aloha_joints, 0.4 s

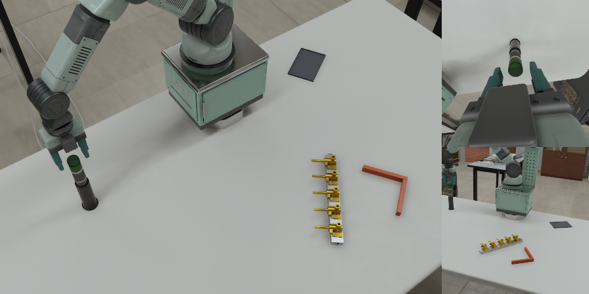R joints 71 36 -11 100 9 45 -86, 100 -517 225, 0 0 -100, 0 -100 0, 60. Camera 962 -648 1276, -50 35 -79, 57 82 0
[1.233, 0.634, -0.187, 1.744, 0.160, 0.781, -1.494, 0.64]

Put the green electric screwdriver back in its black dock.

[1.226, 0.588, -0.196, 1.722, 0.147, 0.851, -1.482, 0.64]
